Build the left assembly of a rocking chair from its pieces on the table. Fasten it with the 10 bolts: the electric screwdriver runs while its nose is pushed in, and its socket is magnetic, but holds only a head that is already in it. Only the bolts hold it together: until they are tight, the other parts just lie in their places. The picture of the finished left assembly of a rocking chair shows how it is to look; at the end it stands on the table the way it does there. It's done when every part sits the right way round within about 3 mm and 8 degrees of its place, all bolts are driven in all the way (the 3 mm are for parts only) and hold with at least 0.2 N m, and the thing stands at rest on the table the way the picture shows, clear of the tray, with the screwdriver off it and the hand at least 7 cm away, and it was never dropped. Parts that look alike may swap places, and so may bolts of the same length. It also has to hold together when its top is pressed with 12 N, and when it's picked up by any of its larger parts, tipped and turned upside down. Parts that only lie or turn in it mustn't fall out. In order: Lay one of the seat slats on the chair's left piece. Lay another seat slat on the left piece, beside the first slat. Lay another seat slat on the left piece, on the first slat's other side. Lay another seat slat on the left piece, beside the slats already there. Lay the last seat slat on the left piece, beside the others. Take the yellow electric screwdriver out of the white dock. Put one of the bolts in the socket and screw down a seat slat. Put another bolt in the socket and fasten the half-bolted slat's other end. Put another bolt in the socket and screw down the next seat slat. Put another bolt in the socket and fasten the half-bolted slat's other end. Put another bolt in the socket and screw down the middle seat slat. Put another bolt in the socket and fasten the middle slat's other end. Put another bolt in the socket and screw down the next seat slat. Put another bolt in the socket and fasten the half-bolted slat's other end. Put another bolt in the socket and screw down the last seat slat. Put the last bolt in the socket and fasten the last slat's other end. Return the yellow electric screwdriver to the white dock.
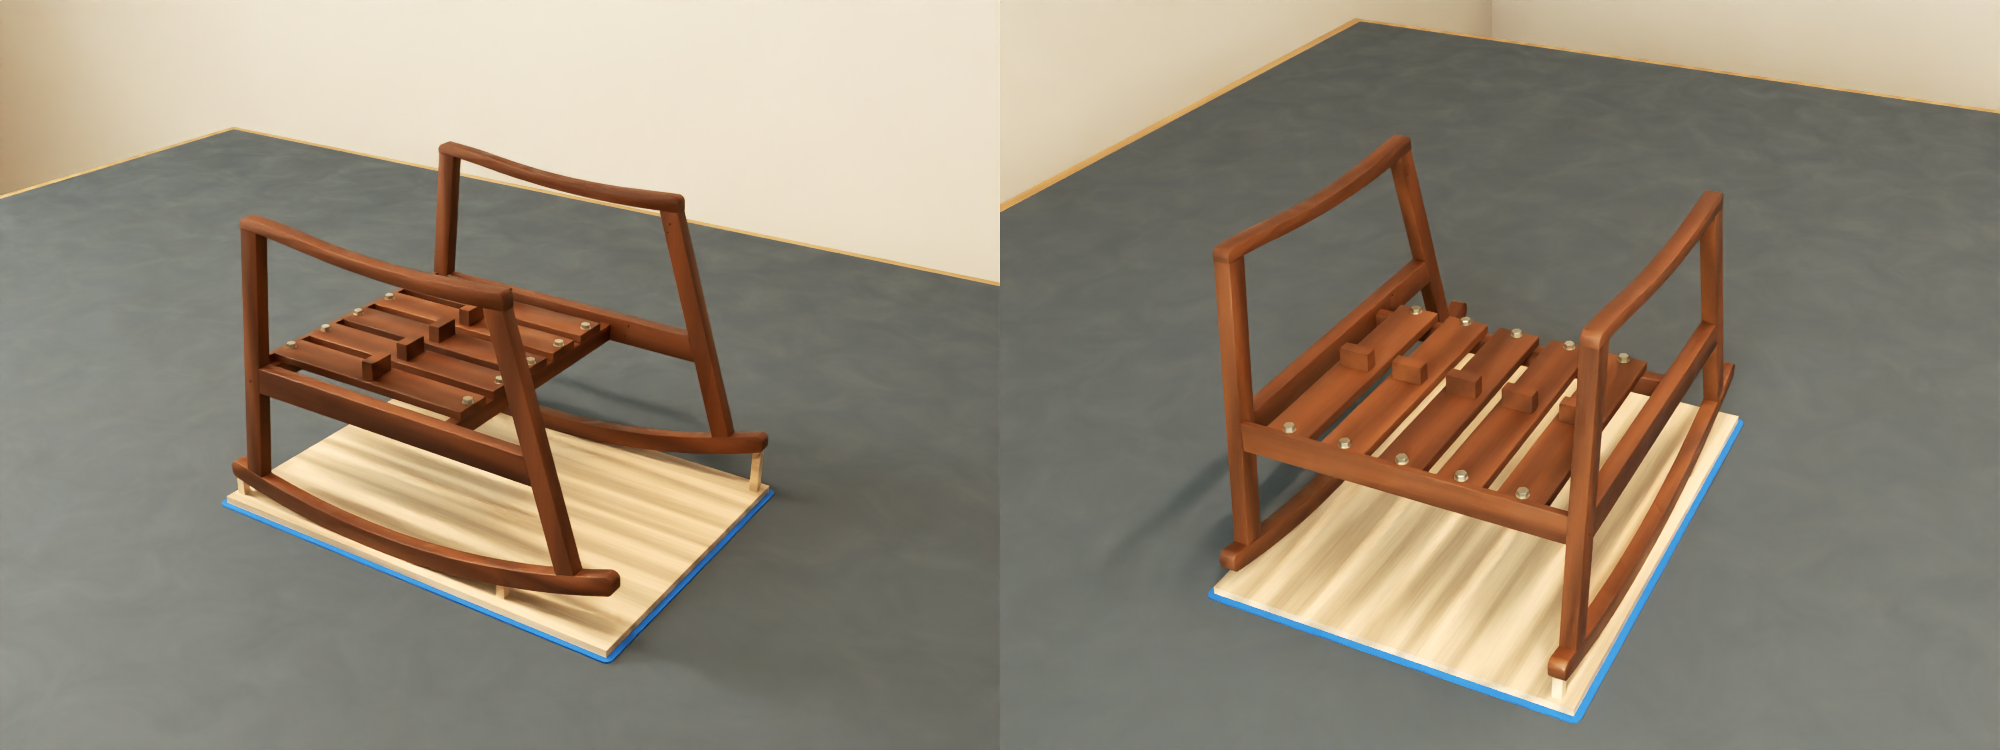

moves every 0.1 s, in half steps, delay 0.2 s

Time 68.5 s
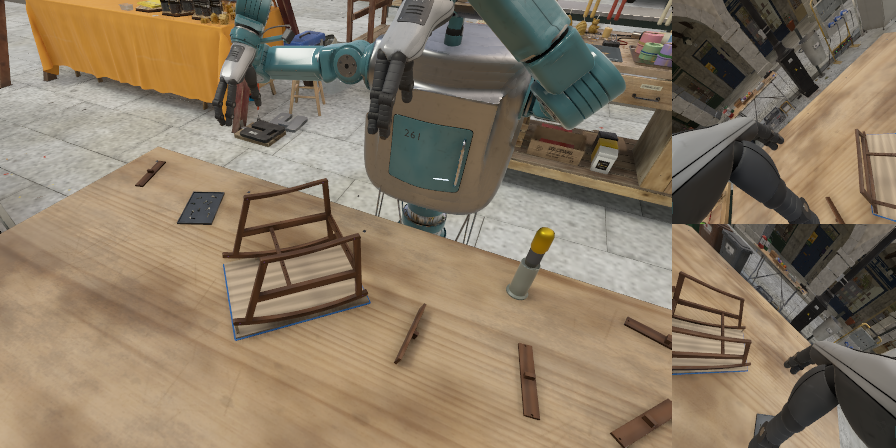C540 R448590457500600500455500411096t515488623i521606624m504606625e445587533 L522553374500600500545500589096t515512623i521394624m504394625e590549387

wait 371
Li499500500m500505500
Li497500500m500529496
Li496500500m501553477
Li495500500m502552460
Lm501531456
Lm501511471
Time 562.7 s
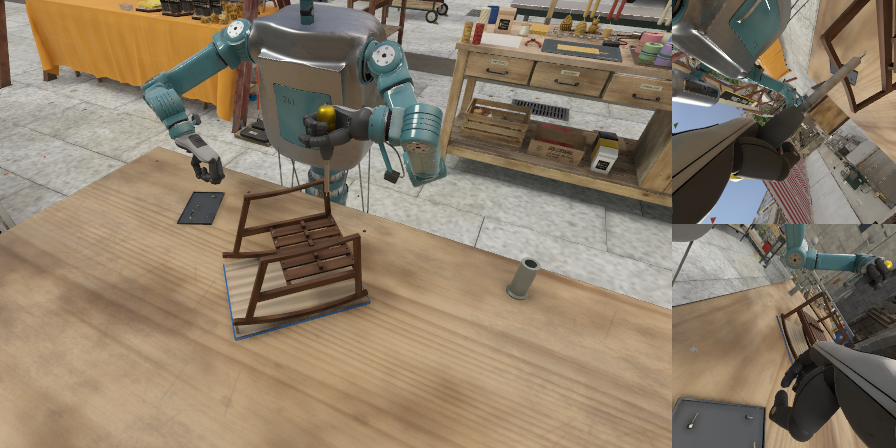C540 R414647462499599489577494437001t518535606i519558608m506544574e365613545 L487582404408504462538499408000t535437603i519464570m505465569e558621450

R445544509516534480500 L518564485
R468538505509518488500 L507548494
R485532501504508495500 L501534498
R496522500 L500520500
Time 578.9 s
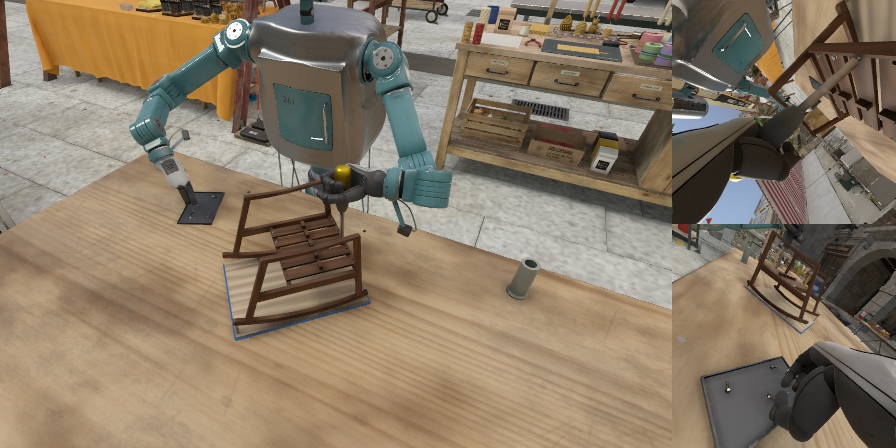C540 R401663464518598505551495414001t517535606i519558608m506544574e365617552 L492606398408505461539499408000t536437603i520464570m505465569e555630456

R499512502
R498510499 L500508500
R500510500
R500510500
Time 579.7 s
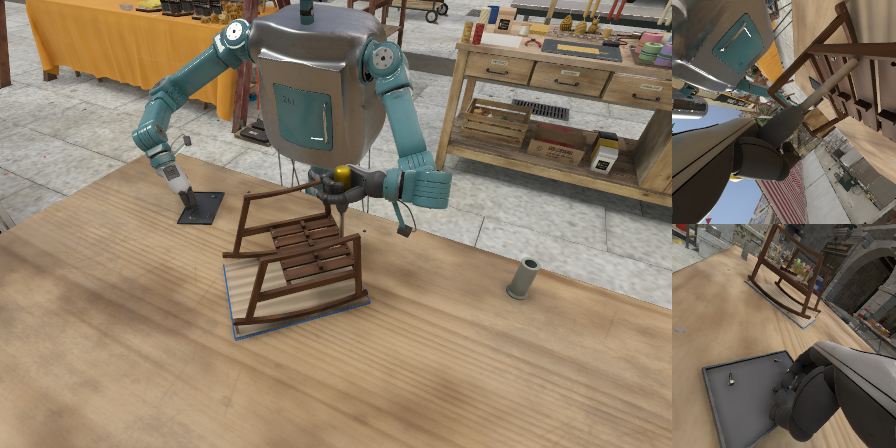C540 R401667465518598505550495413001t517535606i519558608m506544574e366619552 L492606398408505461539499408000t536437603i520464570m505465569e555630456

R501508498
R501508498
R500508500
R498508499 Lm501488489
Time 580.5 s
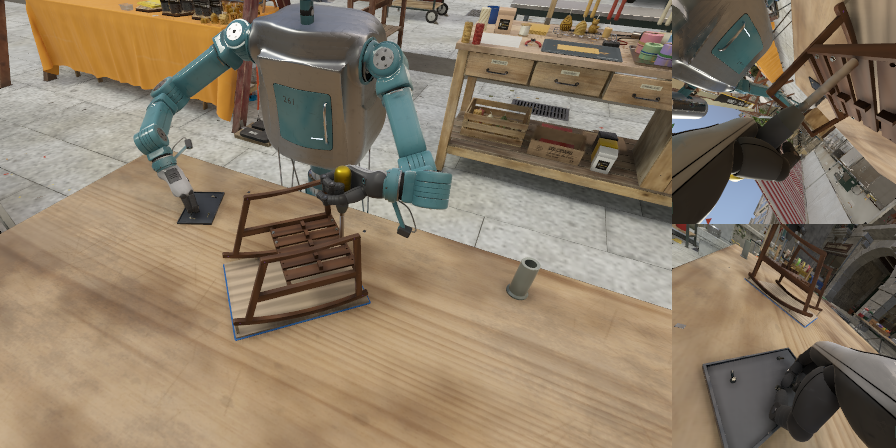C540 R401669464518598505550495413000t518536606i519558608m506544574e367620552 L492606398408505461539499408000t536437603i520464570m506465569e555630456

Rt500500501
hold
R498502499 Li501489486
R498504499 L500508500
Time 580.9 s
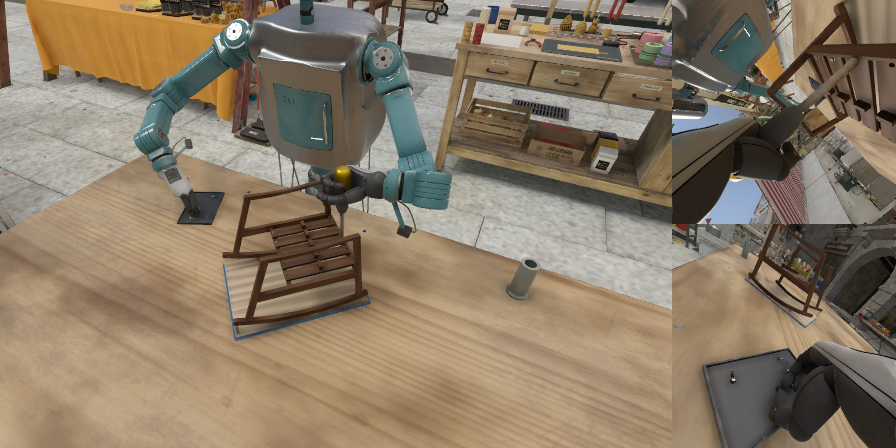C540 R401669464518598505550495413000t518536606i519558608m506544574e367620552 L492606398408505461539499408000t536437603i520464570m506465569e555630456

Ri500499500 Lm500488489
Rt500502499i500497499m500500498
R500506500t500504498i501496498m500500497
Rt500505498i501495498m500500497 L500508500i502490486
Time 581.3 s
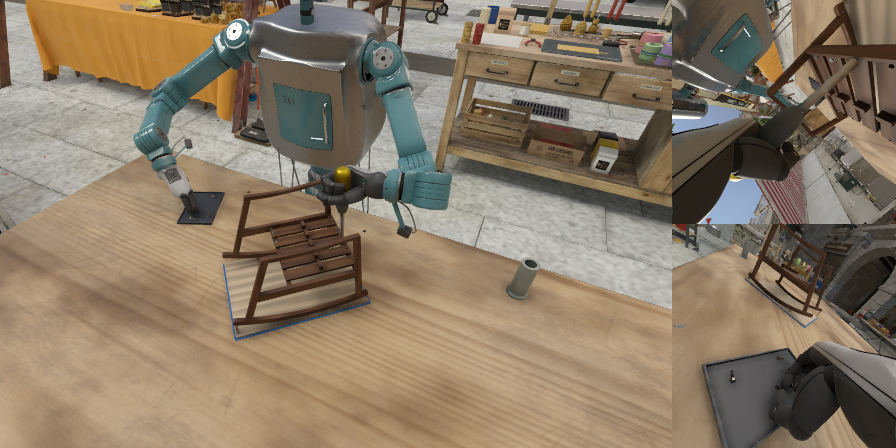C540 R401669464518598505550495413000t518536606i519557607m506544574e367620552 L492606398408505461539499408000t535437603i519464570m506465569e555630456

Rm500500497
R501504498m500500497
Rt500503499i500498499m500500497 Lm500488490
Ri500497499m500500497
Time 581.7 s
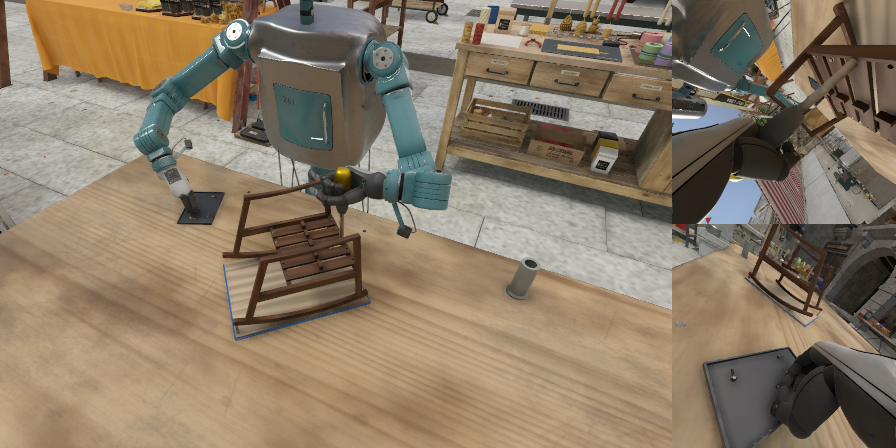C540 R401670464518598505550495413000t518540604i519554606m506544570e367620552 L492607398408505461539499408000t535437603i519464570m506465569e555630456

Rm500500497 Li503490486
Rm500500497
Rm500500497
R500502500m500500497
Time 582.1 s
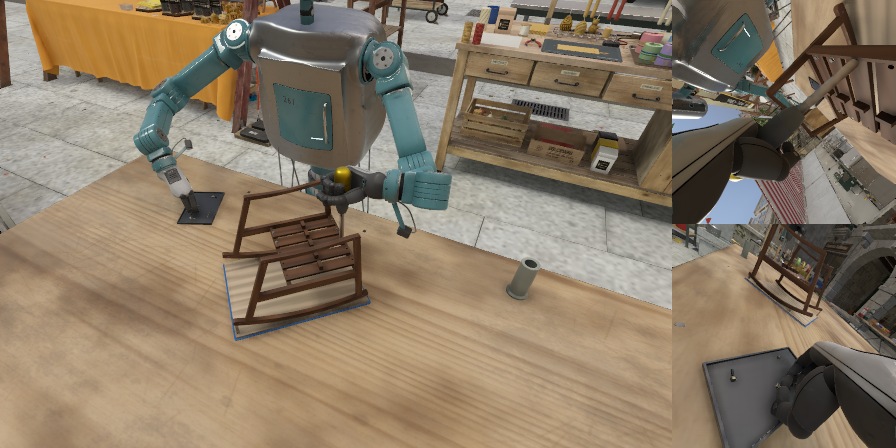C540 R401670464518598504550495413000t518540604i519554606m506544566e367620552 L492607398408505461539499408000t535437603i520464570m505465569e555630456

Rm500501498
Rt500503499
Rm500501499
hold
Ri501496498 L500508500
hold
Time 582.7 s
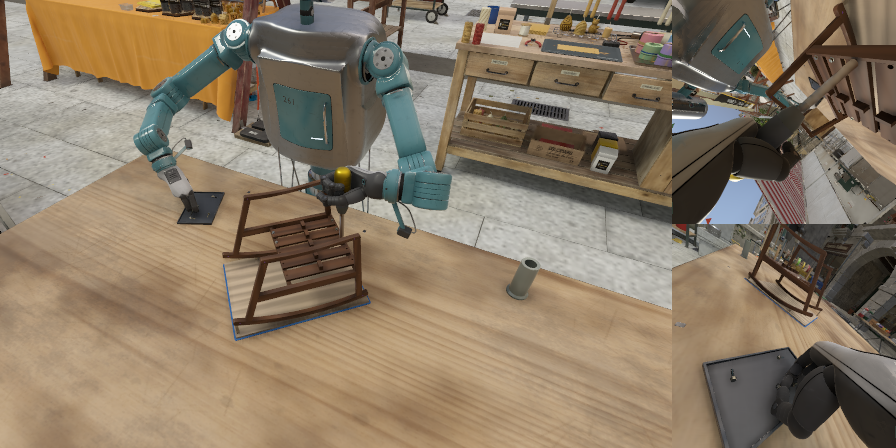C540 R401670464518598504550495413000t518540604i519554606m506545563e367620552 L492607398408505461539499408000t536437603i520464570m505465569e555630456

hold
hold
R501498498t500502500i500497499 L500504500m501488490
R501490498i500498499 L500500500
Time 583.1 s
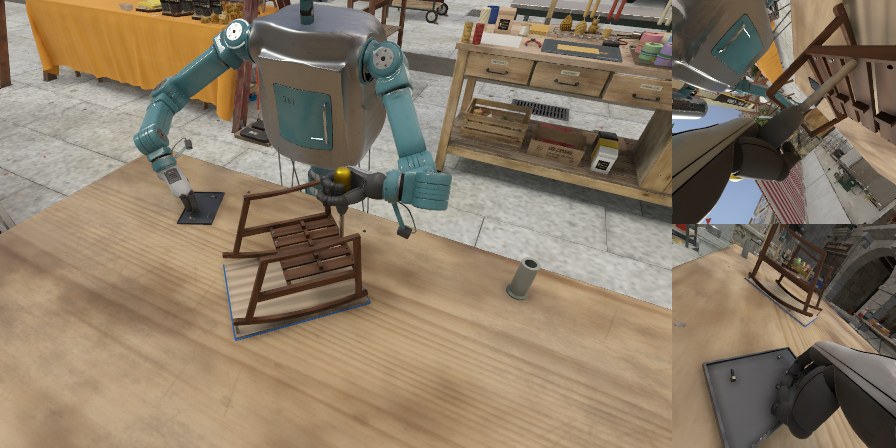C540 R401670464518598504550495413000t518540604i519554606m506545563e367620552 L492607398408505461539499408000t536437603i520464570m505465569e555630456

R501484498t500501500i500499500m500500501 L500496500
R500480500m500499502 L501492503
R500484500m500499503 L499488502m500488490
R500488500m500499503 L500480500i502489486
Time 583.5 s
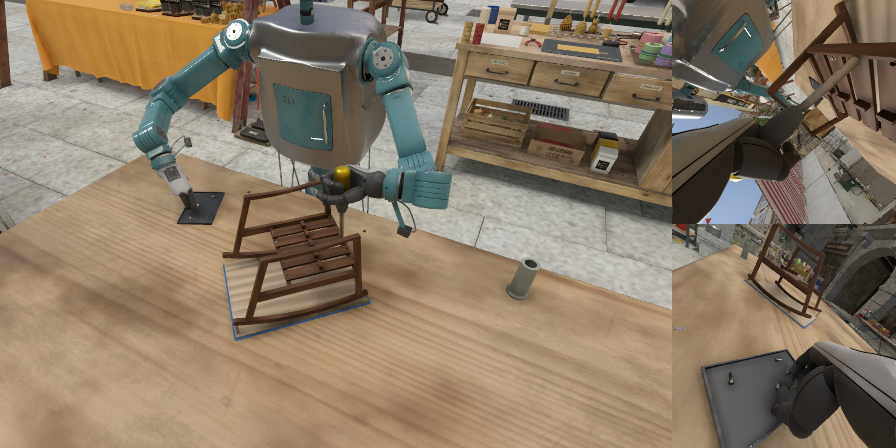C540 R401667464518598505550495413000t518540605i519554607m506545563e366619552 L492606398408505461539499408000t536437603i520464570m506465569e555630456

R500490500t500501500m500500503 L502476501
R498494499 L502486501
Rm500500502
L498496499
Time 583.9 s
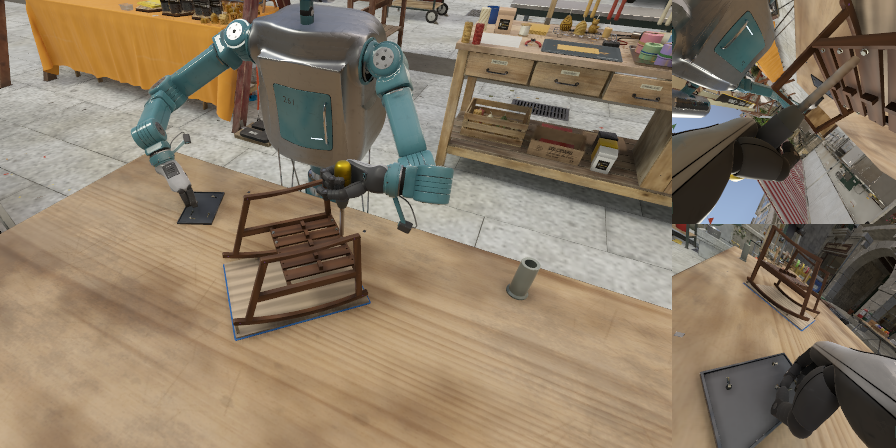C540 R401665464518598505550495413000t518540605i519554607m506544567e366618552 L492602398408504461539499408000t536437603i520464570m506465569e555629455

hold
Rm500500501 L500500500
hold
hold
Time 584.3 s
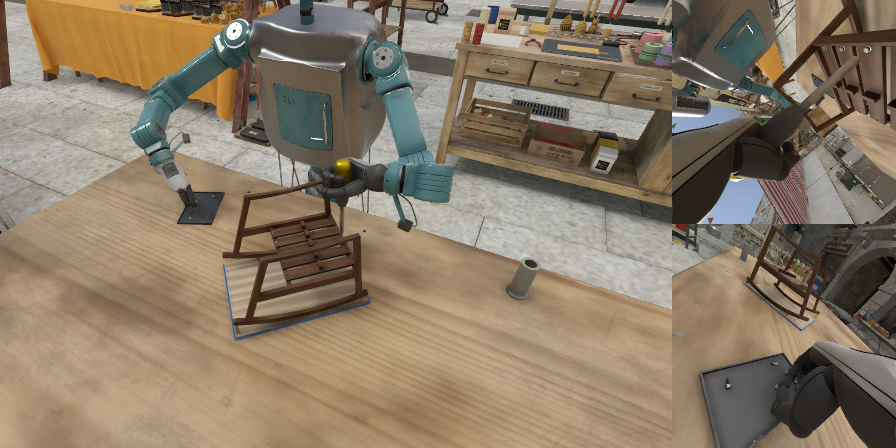C540 R400665464518598505550495413000t518540605i519554607m506544568e366618552 L492602398408504461539499408000t536437603i520464570m506465569e555628454

Rm500500501 Li501490486
hold
hold
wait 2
Lm500489489
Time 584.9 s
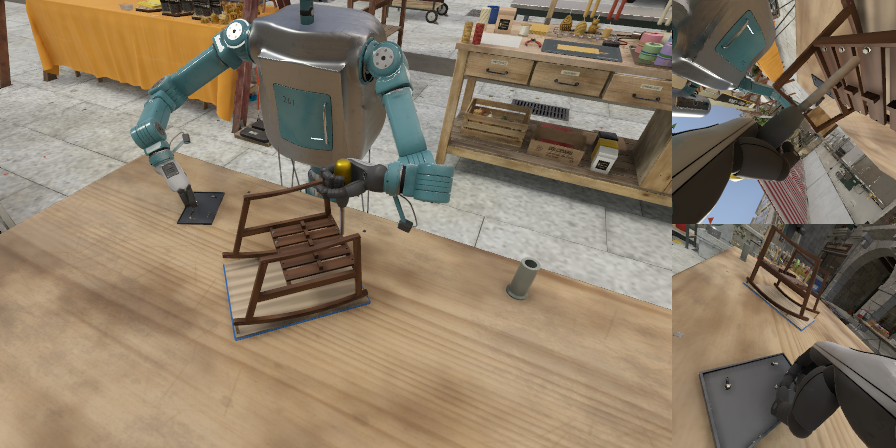C540 R400665464518598505550495413000t518540605i519554607m507544569e366618552 L492602398408504461539499408000t535437603i519464570m506465569e555628454

Li502490485
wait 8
Li503490486
hold
hold
hold
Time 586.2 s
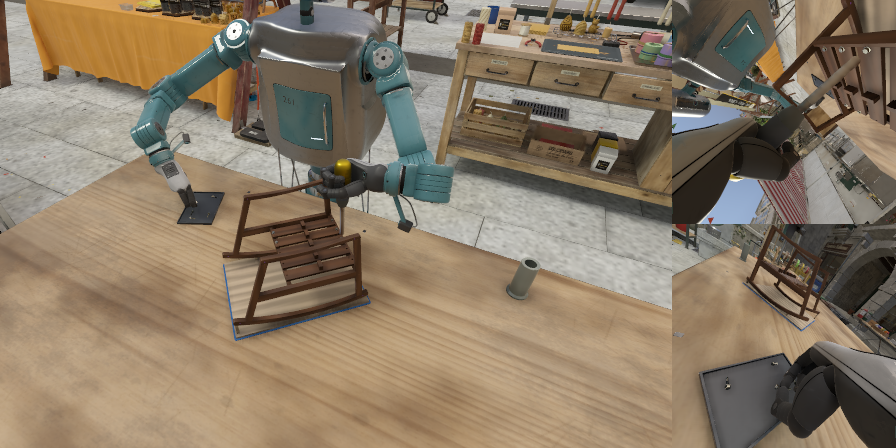C540 R400665464518598505550495413000t518540605i519554607m507544569e366618552 L492602398408504461539499408000t536437603i520464570m505465569e555628454

hold
Rt499500500
hold
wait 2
Li502490485
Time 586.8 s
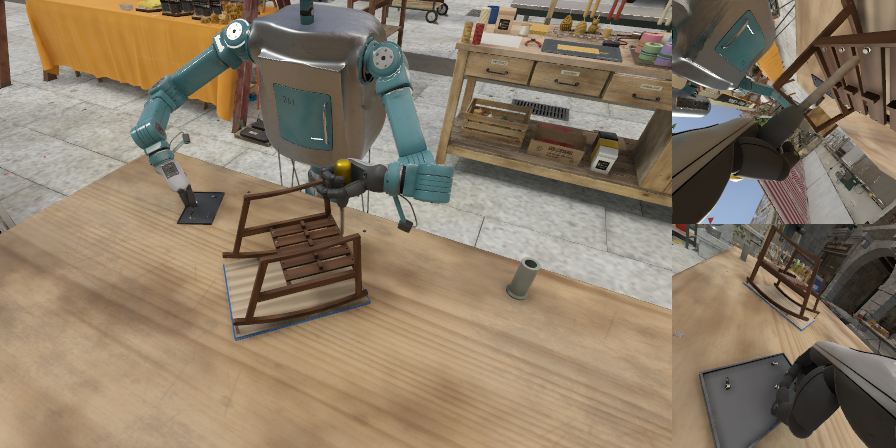C540 R400665464518598505550495413000t517540605i519554607m507544569e366618552 L492602398408504461539499408000t536437603i520464570m506465569e555628454

Rt500501500
hold
hold
hold
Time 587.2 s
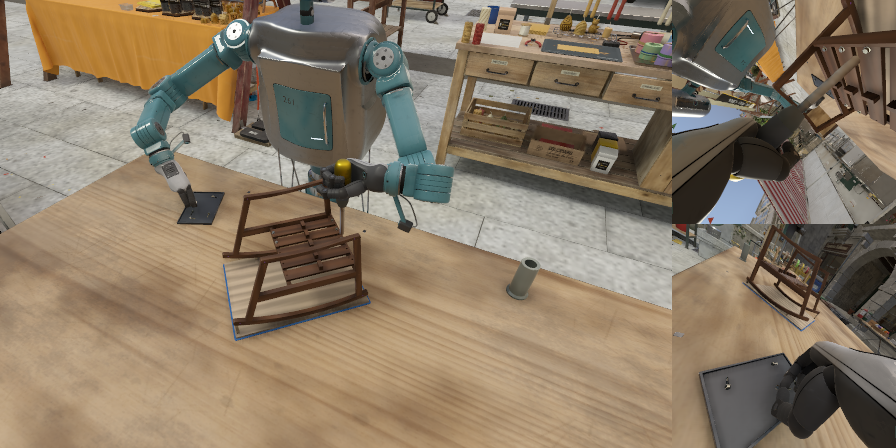C540 R400665464518598505550495413000t517540606i519554607m507544569e366618552 L492602398408504461539499408000t536437603i520464570m505465569e555628454

hold
hold
Ri500499500
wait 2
Li501490486
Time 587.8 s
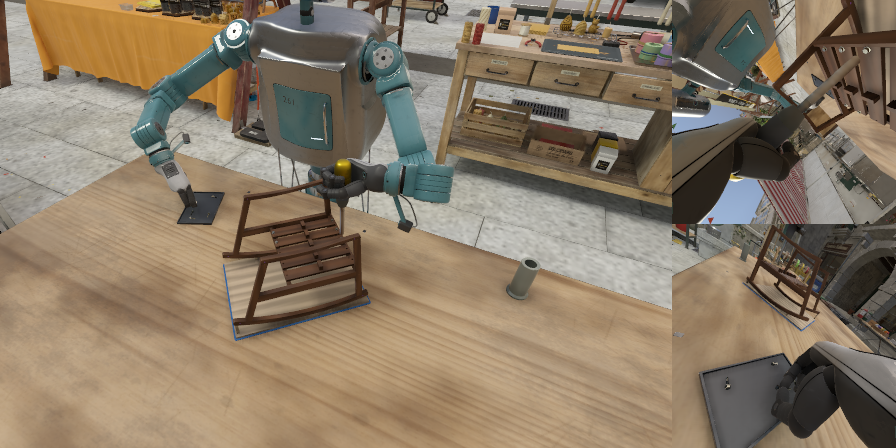C540 R400665464518598505550495413000t517540606i519554608m507544569e366618552 L492602398408504461539499408000t536437603i520464570m505465569e555628454

hold
hold
hold
hold
hold
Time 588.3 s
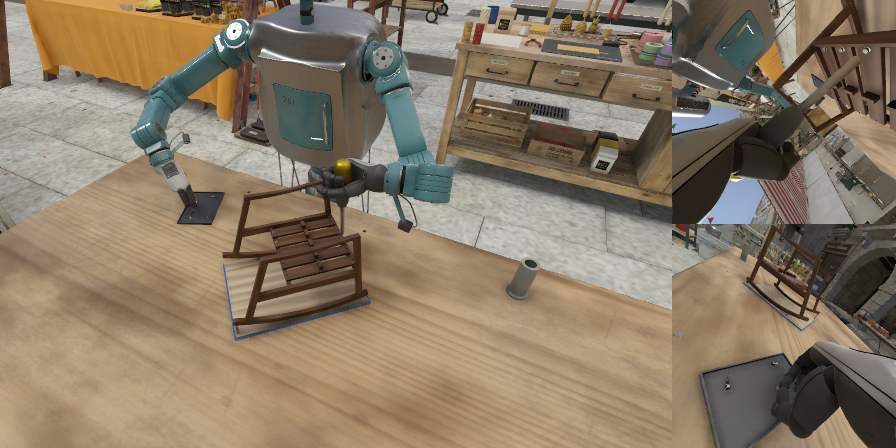C540 R400665464518598505550495413000t517540606i519554608m507544569e366618552 L492602398408504461539499408000t535437603i519464570m505465569e555628454

hold
Li502490485
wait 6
Rt501501499
Li503490486
hold
Rt500501500
hold
hold
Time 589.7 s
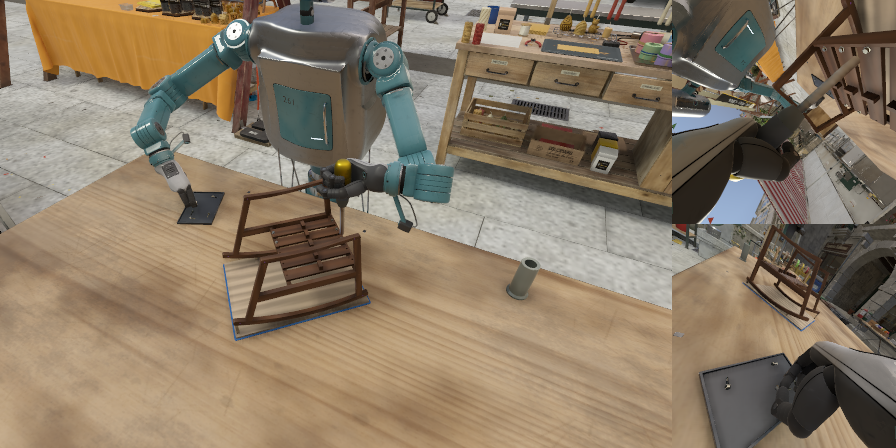C540 R400665464518598505550495413000t518540606i519554608m507544569e366618552 L492602398408504461539499408000t536437603i520464570m505465569e555628454

hold
hold
hold
Li502490486
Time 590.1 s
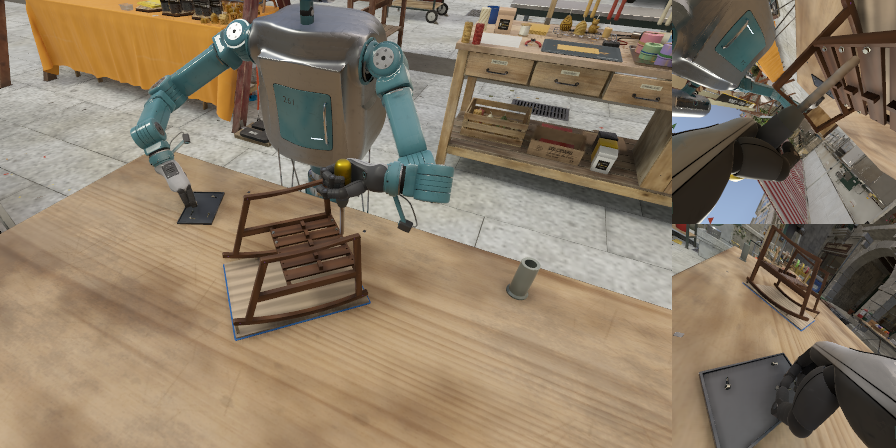C540 R400665464518598505550495413000t518540606i519554608m507544569e366618552 L492602398408504461539499408000t536437603i520464570m505465569e555628454

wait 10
Li501490486
R502498501t500502499i500498499 L500498500
R507486498501502498500i500497498m500500499 L500490500
R516472497502502494500m500500498 L499480502
R533462493507502488500t501503498m500500497 L497468503
R549458488511504481500 L493462506501502498500
R551462485516504474500 L484456515
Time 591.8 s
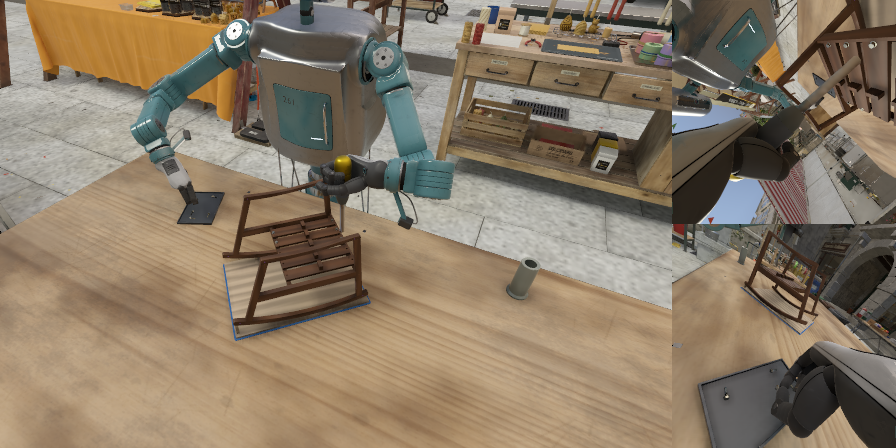C540 R404660464522597506549495413000t518540606i519553608m507544567e366618550 L492598399408504461539499408000t535437603i519464570m505465569e555627453

R545466487517504470500m500501499 L475454527500504500500i502490486
R538472489516504470500t500503499 L467454532500506500500
R536474490516506470500 L461456535502508501500
R532478488516506470500 L461460537502510501500
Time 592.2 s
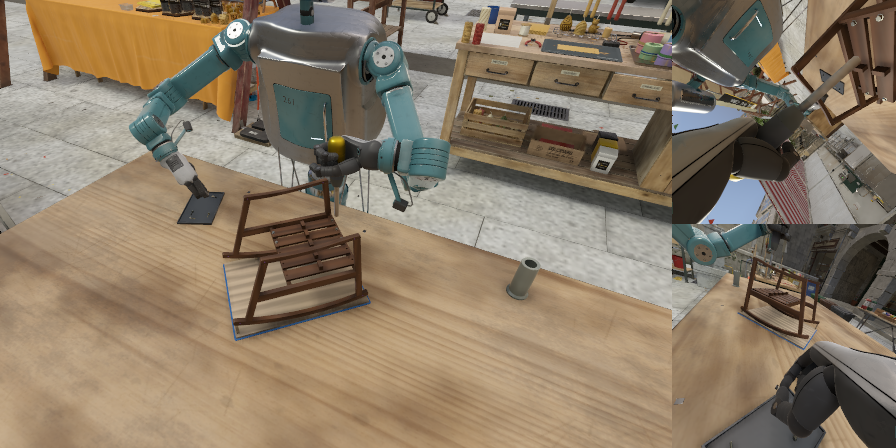C540 R415652461541590516545496411000t518540606i519553607m507544566e368619543 L487589403407504464536499407000t535437603i519464570m505465569e553625451

R528480489516506470500 L460464538500512500500
R527482491516506470500 L457468540500514500500
R526484493514506469500 L454468543502514501500
R524486494514506469500 L452472542502514501500
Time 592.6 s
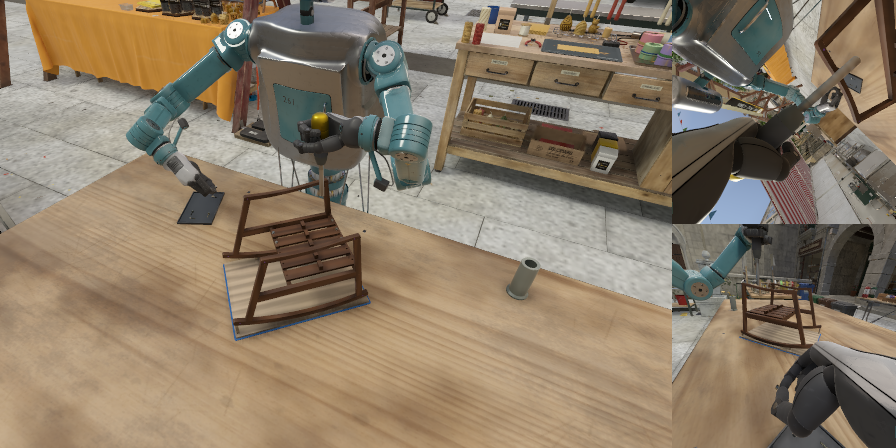C540 R422647459561576524540497408000t518541606i519553608m507545566e371621539 L478581412404504472528500404000t535437603i519464570m505465569e547624449

R524486494514504469500 L452478542500514500500i503490486
R524486494514504469500 L450482541500512500500
R524486494514506469500 L452484544500512500500m500488490
R524488494514506469500 L452488544500510500500
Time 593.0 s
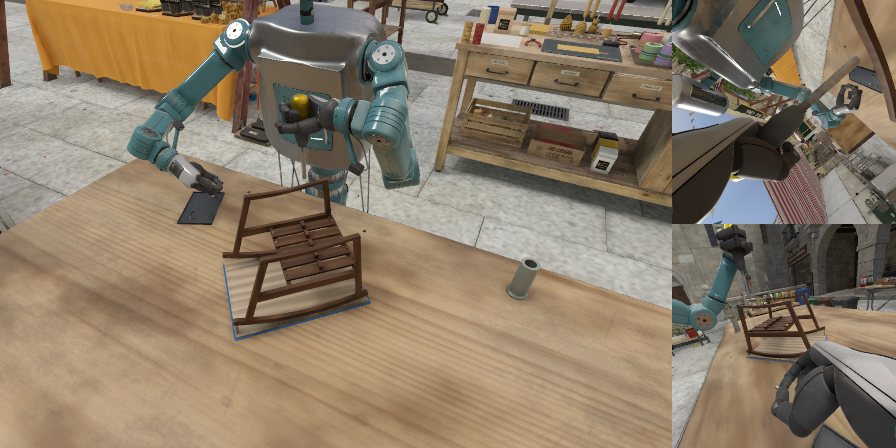C540 R428643458577557528536497407000t518541606i519553607m507545566e375625537 L468576421402504481519501402000t536437603i520464570m505465569e540623447

R526488495512506468500 L454492543502506501500
R528486493512506468500 L454494545502504501500
R528486493512506468500 L450496548500504500500
R529484492510506467500e520520497 L450498548i502490486e478508507
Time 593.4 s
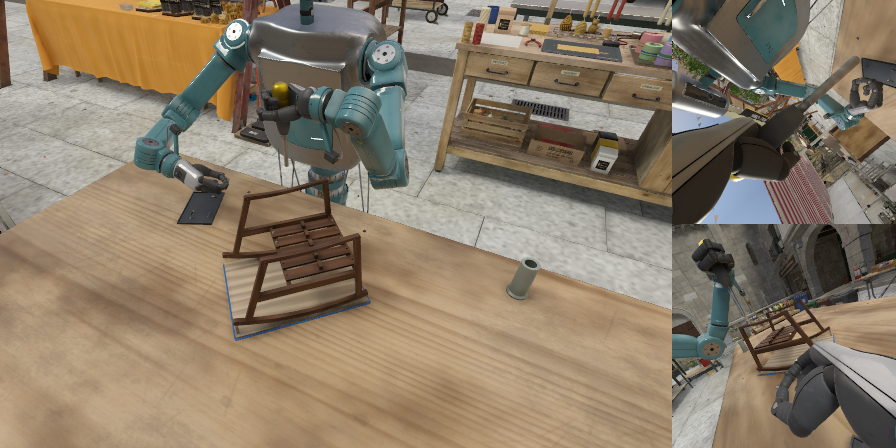C540 R434640456589535529532499405000t518541606i519553607m507545566e379629537 L458575431401503486514501401000t536437603i520464570m505465569e534624448

R531484492511506466500 L450500548
R534482494510504467500 L453502546
R538480495510504467500 L454502545
R543474493510506467500t500503498 L460504538
